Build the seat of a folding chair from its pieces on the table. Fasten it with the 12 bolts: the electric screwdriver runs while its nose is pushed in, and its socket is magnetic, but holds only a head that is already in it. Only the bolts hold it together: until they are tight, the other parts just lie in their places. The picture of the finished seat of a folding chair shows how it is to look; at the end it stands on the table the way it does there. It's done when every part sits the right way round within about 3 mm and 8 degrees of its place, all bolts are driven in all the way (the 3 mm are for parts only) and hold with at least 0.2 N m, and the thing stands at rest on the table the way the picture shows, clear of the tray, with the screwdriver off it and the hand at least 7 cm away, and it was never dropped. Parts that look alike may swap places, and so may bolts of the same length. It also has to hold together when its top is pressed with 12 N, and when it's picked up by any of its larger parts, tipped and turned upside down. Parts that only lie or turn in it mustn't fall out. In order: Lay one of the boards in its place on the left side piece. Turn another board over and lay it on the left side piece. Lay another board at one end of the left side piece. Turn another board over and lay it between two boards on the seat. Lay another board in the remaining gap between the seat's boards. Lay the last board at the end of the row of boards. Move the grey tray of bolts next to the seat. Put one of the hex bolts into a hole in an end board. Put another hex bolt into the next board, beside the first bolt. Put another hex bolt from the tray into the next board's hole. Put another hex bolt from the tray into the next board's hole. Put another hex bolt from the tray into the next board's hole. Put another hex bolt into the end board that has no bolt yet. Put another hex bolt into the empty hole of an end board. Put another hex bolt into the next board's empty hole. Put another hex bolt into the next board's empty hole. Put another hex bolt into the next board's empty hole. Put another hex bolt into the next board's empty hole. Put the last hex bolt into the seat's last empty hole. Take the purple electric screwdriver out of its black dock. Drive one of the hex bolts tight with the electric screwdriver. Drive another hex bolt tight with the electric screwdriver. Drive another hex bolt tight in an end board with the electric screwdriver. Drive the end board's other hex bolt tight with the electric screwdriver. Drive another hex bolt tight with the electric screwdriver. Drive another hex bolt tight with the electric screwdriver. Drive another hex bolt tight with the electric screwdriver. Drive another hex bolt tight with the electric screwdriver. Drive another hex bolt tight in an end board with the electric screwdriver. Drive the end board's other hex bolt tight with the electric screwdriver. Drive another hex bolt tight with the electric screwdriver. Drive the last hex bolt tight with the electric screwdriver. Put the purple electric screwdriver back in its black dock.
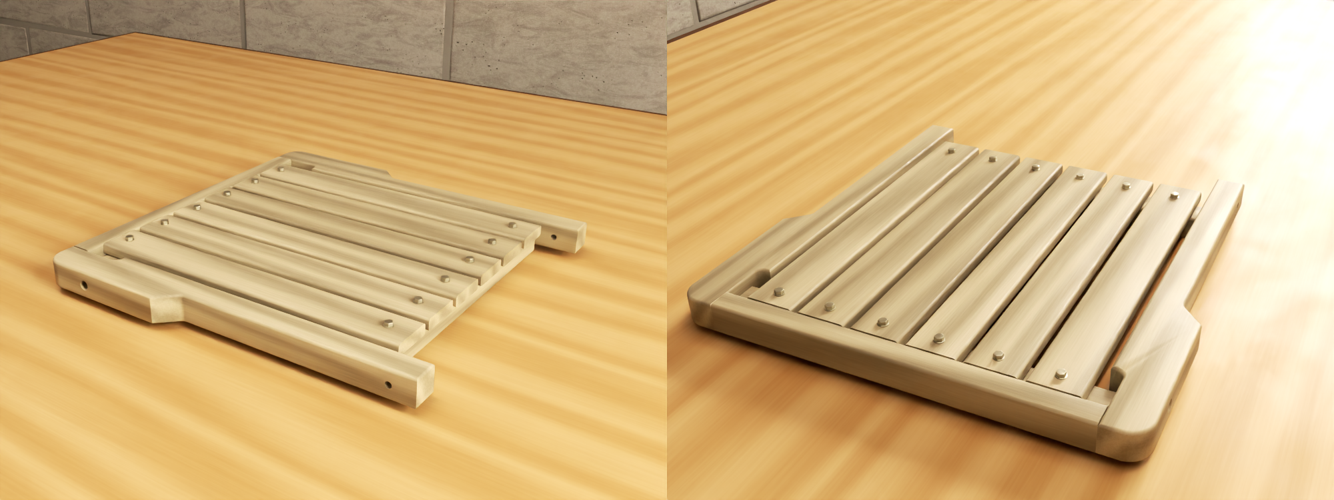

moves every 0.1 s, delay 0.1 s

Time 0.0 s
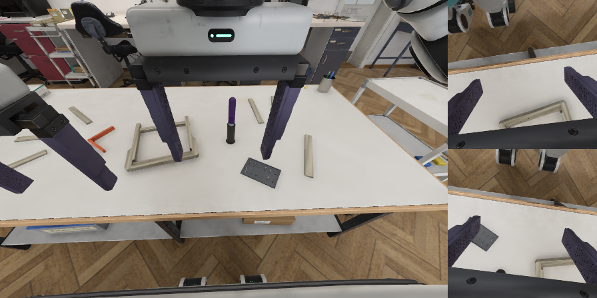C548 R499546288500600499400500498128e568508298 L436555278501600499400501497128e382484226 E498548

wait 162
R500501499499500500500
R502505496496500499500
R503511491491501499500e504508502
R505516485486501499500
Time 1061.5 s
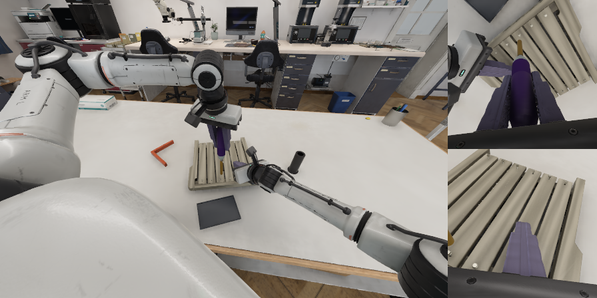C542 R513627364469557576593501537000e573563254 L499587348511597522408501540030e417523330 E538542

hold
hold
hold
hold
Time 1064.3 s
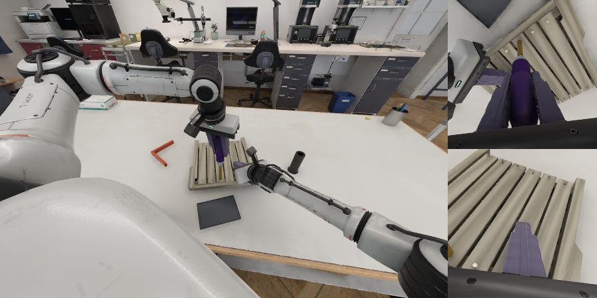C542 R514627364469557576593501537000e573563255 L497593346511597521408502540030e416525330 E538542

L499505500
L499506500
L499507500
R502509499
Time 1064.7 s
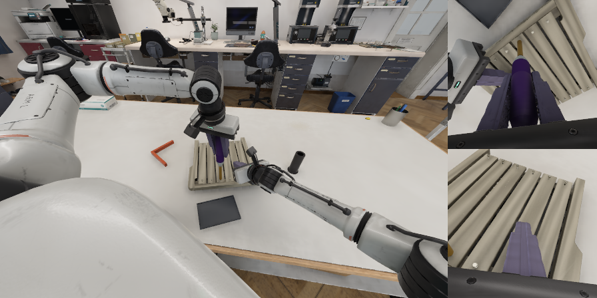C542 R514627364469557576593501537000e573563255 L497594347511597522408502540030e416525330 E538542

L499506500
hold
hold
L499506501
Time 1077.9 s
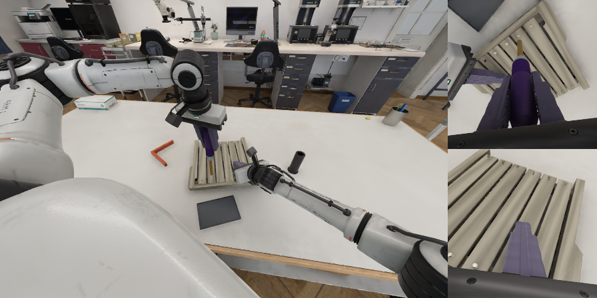C542 R513627364469556576593501537000e573564254 L488587347511597521408501540030e407527325 E538542

L499507497
L498509496
L499508497
L499507498
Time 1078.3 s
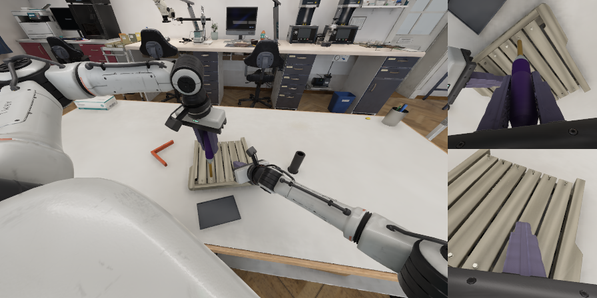C542 R513627364469557576593501537000e573563254 L488589346511597521408501540030e407528325 E538542

L499505499
L500503500
L500503501
L500503501
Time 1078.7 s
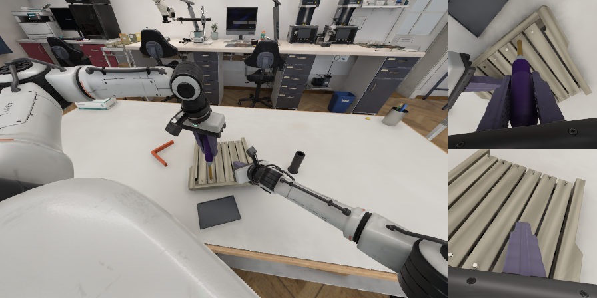C542 R513627364469557576593501537000e573563254 L488591345511597521408501540030e406528325 E538542

L500502501
L500502501
L500503501
L500504501
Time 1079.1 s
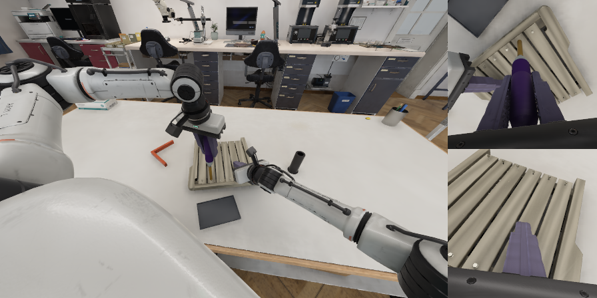C542 R513627364469557576593501537000e573563254 L488592346511597521408502540030e406529325 E538542

L500506501
L500507501
L499507501
L499507500
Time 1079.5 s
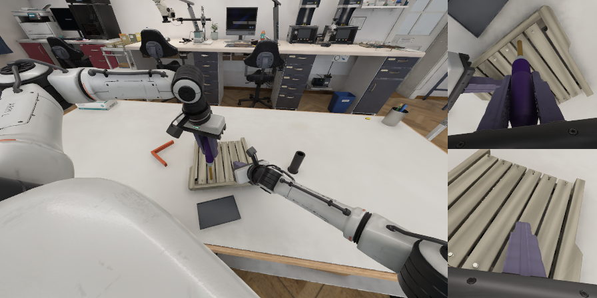C542 R513627364469557576593501537000e573564254 L488593346511597521408502540030e406529325 E538542

L499506500
L499506501
L499506501
hold
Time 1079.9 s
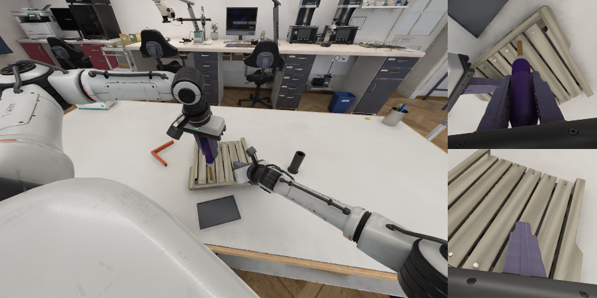C542 R513627364469557576593501537000e573563255 L488594346511597521408502540030e406529325 E538542

hold
L499506501
hold
hold
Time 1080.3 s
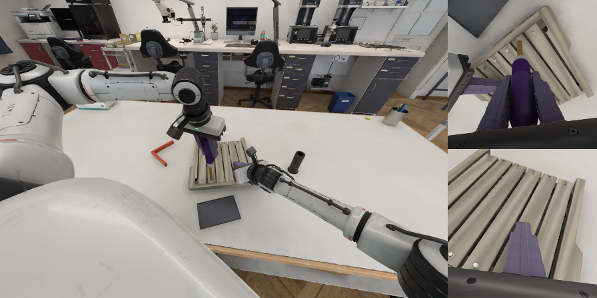C542 R513627364469557576593501537000e573563255 L488594346511597521408502540030e406529325 E538542

L499506500
R502509499
hold
hold
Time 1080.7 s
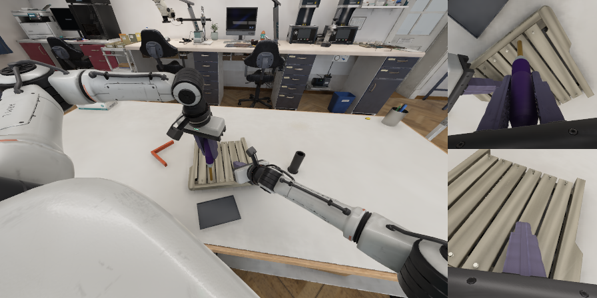C542 R513627364469557576593501537000e573563255 L488594346511597521408502540030e406529325 E538542

R502508499
L499506501
R502509499
hold
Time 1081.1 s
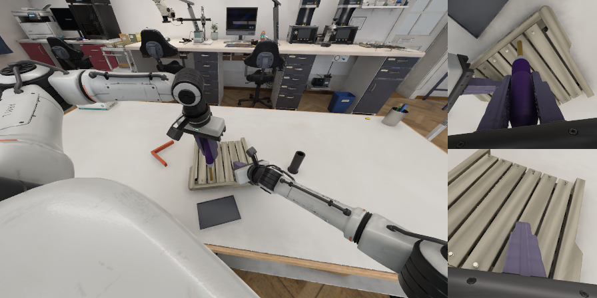C542 R514627364469557576593501537000e573563254 L488594346511597521408502540030e406529325 E538542

hold
R502508500
hold
L499506501
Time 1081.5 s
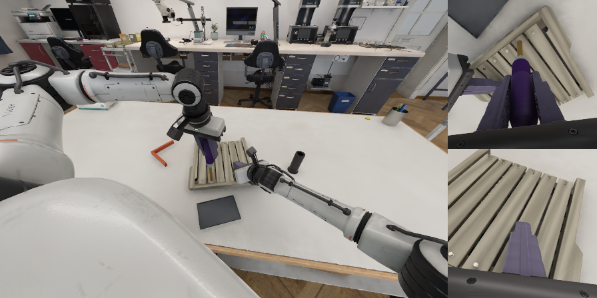C542 R513627364469557576593501537000e573563255 L488594346511597521408502540030e406529325 E538542

hold
hold
L499506501
hold
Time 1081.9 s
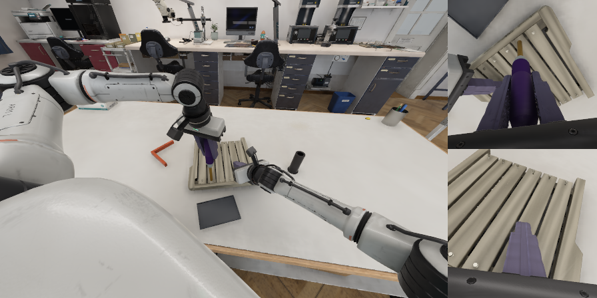C542 R513627364469557576593501537000e573563255 L488595346511597521408502540030e406529325 E538542

hold
hold
L500506501
hold
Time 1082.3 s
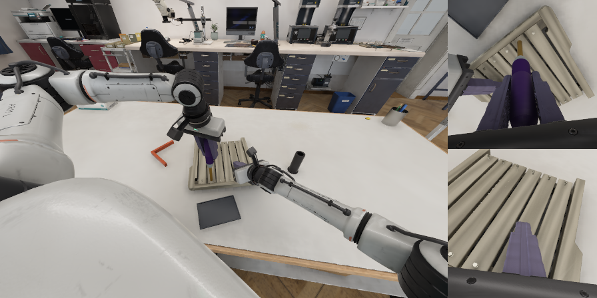C542 R513627364469557576593501537000e573563255 L488595346511597521408502540030e406529325 E538542

L499506501
L499506501
hold
hold
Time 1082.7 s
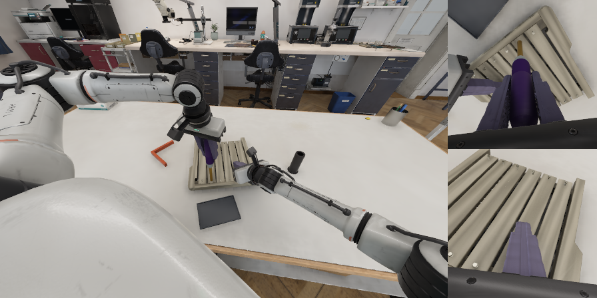C542 R514627364469557576593501537000e573563255 L488595346511597521408502540030e406529325 E538542

L499506501
hold
hold
L499506501
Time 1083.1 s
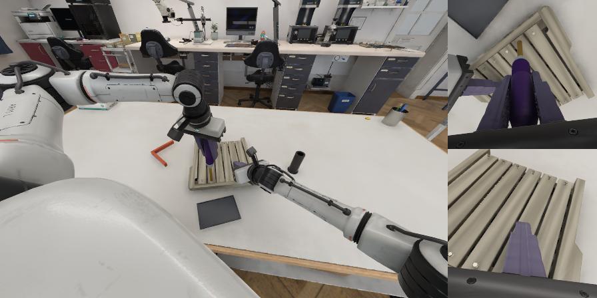C542 R514627364469557576593501537000e573563255 L488595346511597521408502540030e406529325 E538542

hold
hold
hold
hold
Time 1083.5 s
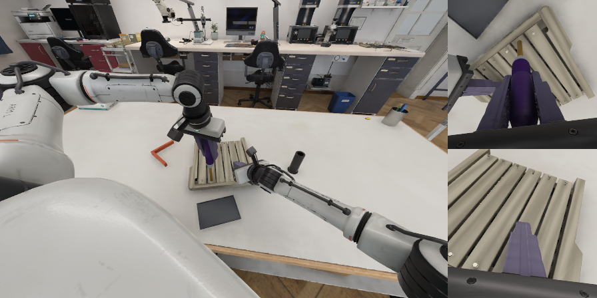C542 R514627364469557576593501537000e573563255 L488595346511597521408502540030e406530325 E538542

hold
hold
hold
hold
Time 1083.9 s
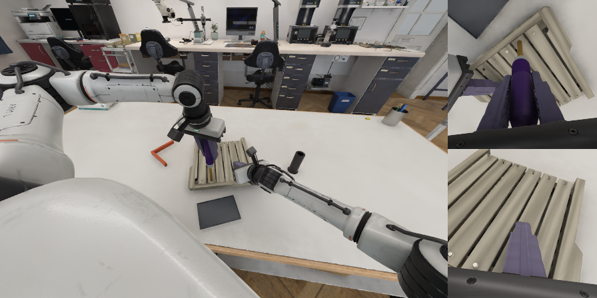C542 R513627364469557576593501537000e573563255 L488595346511597521408502540030e406530325 E538542

hold
hold
R502509499
hold
